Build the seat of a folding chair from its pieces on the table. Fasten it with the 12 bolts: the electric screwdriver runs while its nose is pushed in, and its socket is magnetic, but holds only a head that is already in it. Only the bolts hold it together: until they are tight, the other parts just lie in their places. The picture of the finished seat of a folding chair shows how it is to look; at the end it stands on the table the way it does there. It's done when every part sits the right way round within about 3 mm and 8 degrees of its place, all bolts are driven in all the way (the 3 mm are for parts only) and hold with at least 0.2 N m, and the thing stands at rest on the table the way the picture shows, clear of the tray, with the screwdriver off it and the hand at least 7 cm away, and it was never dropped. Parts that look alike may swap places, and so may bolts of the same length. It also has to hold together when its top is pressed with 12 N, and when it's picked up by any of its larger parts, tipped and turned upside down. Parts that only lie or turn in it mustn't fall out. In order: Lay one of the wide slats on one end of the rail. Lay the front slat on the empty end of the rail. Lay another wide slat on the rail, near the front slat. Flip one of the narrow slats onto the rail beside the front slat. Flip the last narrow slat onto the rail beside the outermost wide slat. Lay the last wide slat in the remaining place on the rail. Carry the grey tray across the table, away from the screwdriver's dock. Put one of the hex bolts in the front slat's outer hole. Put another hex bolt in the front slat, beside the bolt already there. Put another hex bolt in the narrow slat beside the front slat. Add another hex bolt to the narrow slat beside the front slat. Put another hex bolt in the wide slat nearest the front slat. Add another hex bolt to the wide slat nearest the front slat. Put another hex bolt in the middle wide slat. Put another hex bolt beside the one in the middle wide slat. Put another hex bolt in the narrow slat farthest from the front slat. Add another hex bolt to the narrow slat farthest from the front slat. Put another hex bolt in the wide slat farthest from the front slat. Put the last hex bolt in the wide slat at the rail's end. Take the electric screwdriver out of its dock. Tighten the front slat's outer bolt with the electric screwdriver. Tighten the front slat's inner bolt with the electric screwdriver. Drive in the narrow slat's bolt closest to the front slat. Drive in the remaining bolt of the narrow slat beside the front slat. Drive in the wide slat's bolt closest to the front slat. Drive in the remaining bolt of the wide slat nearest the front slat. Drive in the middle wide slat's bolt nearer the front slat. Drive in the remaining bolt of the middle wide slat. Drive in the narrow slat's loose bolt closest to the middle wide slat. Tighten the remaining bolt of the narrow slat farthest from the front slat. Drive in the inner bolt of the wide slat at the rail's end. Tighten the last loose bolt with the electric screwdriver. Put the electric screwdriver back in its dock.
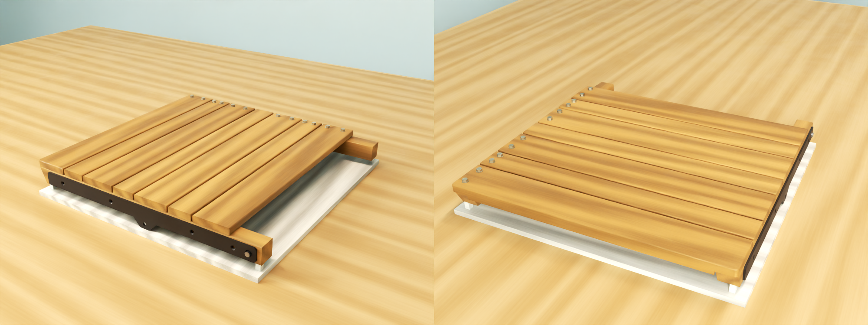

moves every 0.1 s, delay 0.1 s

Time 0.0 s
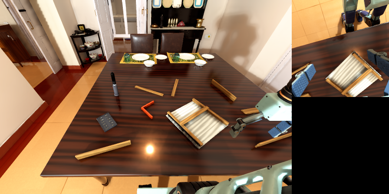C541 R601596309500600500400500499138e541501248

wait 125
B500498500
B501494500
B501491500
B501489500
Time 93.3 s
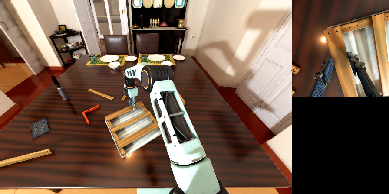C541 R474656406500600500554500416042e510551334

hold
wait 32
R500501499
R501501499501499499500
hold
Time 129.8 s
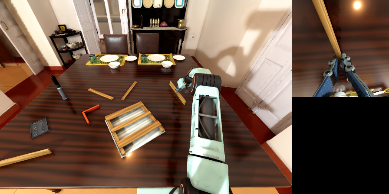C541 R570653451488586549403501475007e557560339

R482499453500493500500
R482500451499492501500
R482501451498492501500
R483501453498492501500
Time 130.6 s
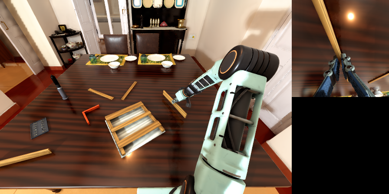C541 R555653411478586545411501455007e567531316

R496514487
R498516494
R499511498
R500505500
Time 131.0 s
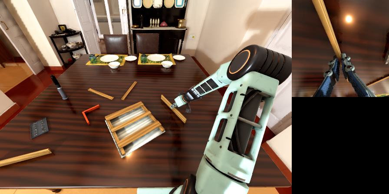C541 R553659406476587544412500453007e570533316

hold
hold
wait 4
R501501500500499500519
hold
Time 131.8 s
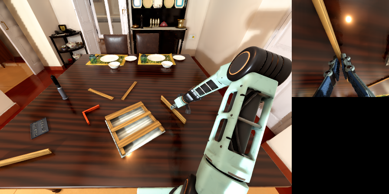C541 R553659406476586544412500453007e570533317

R500501500500500500500
hold
hold
hold
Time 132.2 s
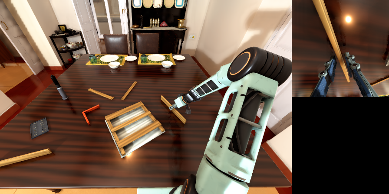C541 R553659406476586544412500452026e570533317

hold
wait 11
R500495500
R500485501
R500476501499502501500
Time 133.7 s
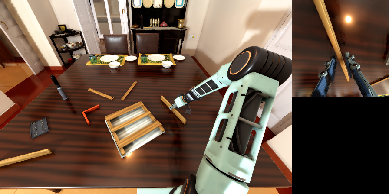C541 R553656406476586544412500452026e569531315

R499473501497505502500
R499477502495510504500
R498486504493517507500
R497495505491523508500e473495510
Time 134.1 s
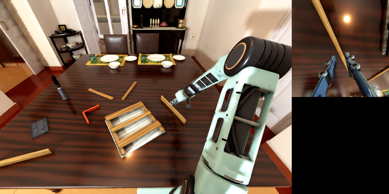C541 R553647407477588542406492467026e561526314

R497498506489526509500
R496499506489528509500
R498501505489528509500
R497500505490528509500
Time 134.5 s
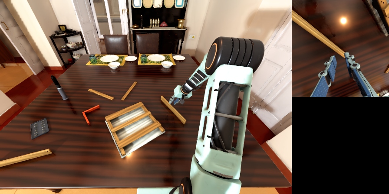C541 R552648409481591536403476509026e549527319

R497500506490529508500
R497500506490529507500
R497500506490529507500
R497500505490530507500
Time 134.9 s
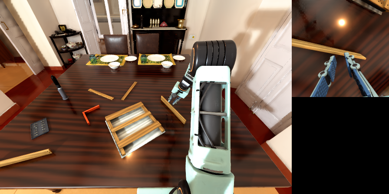C541 R551648412484594529420470552026e540530323

R497500505491530506500
R497500505491530505500
R497499506491531505500
R497500506492530504500
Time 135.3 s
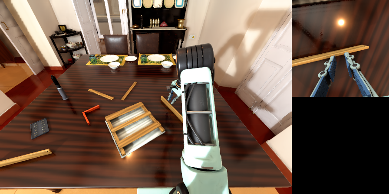C541 R550647413487597523449474582026e534533326

R496500505492530504500
R496500505493531503500
R497500506493532503500
R497500506493531502500
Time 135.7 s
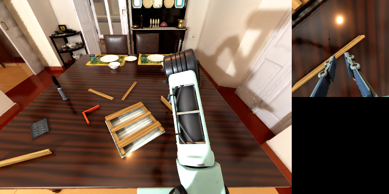C541 R548647416491598515499485599026e525540331

R498500505493530502500
R497501505493531501500
R498501505494531501500e488520509
R497500506495531500500
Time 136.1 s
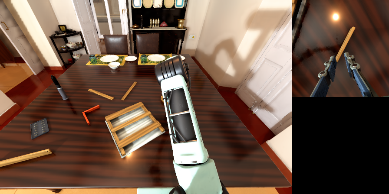C541 R547647418495600508544495590026e520548335

R497499506495532499500
R497499506495530499500
R498501505495527499500
R499501504496523499500
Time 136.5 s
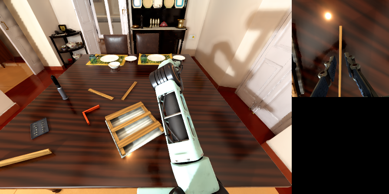C541 R546647420498600503575500566026e518553338

R499500503498517499500
R499500502499511500500
hold
R500500500
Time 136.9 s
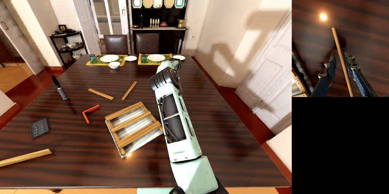C541 R545647421499600499588501548026e519559340

hold
hold
hold
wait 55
R499506501
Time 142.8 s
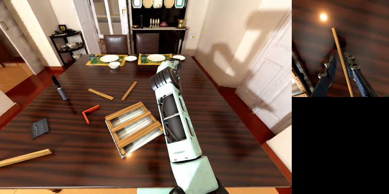C541 R545647421499600500588501548026e518558340

R498515502
R498522501500501500500
R499525500
R500522500
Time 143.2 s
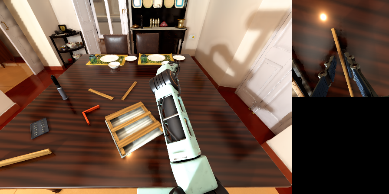C541 R545654421499600499588501547026e518561341

R500517500500500499494
R501511501
R503506502500500500491
R506503503
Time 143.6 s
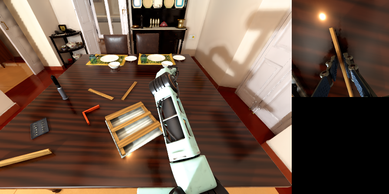C541 R545660422500600499588500547018e519566342

R506501503500500500505
R505501502
R503501501500500500510
R501502501
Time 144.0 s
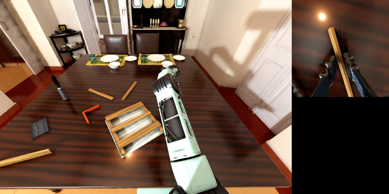C541 R547661423500600499588500547027e520567343

R500503501500500500504
R500504500
R501503500
R501504500500500500503
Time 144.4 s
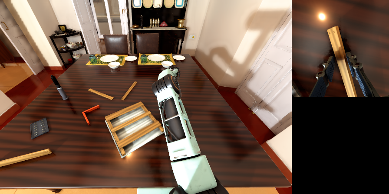C541 R547662423500600499588500547034e521568343

R501504501500500500507
R501503501
R502502501500500500503
R502502501
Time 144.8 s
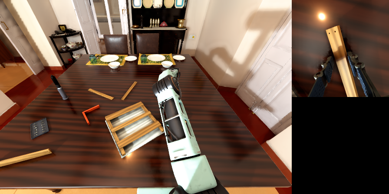C541 R548664423500600499588500547045e522569344

R502501501500500500503
R502500501
R502500501501500500504
R502501501
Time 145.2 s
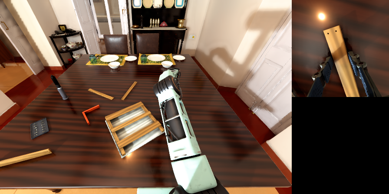C541 R549664424500600499588500547051e522570344

R501500501500500500505
R502500501
R502500501
R502502501
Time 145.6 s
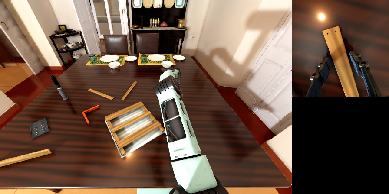C541 R550664424500600499588500547056e523570344

R501505500
R500505500
R499503500
R500502500
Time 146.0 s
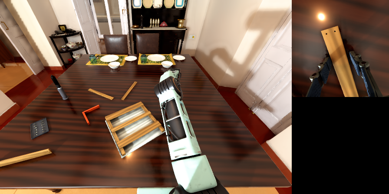C541 R550665424500600499588500547056e523571345

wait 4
R500502500500500500500
hold
hold
hold
R500500500
R500498500
R500497500
